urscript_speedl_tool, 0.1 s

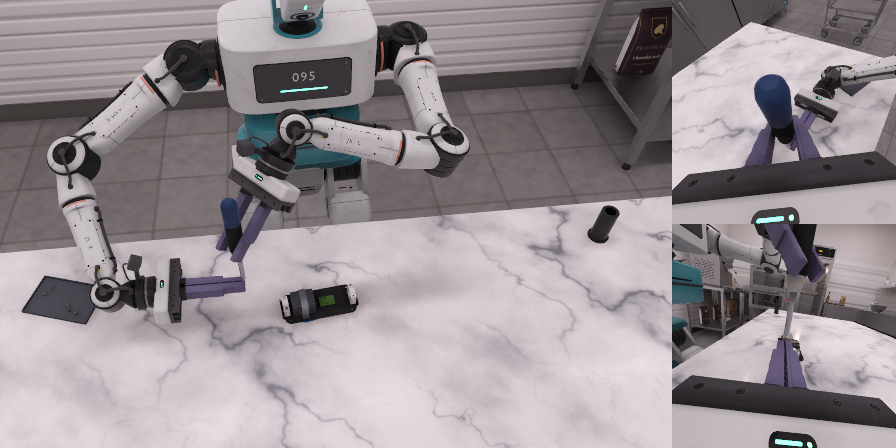R -195 984 688, 99 6 15, 15 0 -99, 2. L -194 856 678, -47 71 -53, -75 0 66, 31. Base. Camera 1821, 0 76 66, 100 0 0

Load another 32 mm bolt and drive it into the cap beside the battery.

speedl(in_tool([0.000, 0.000, 0.000, 0.00, 0.00, 0.00]), a=5) # right
rq_move(255) # right
speedl(in_tool([-0.006, 0.004, 0.006, 0.00, 0.00, 0.00]), a=5) # left
rq_move(255) # left
set_base([0.000, 0.000, 0.00])
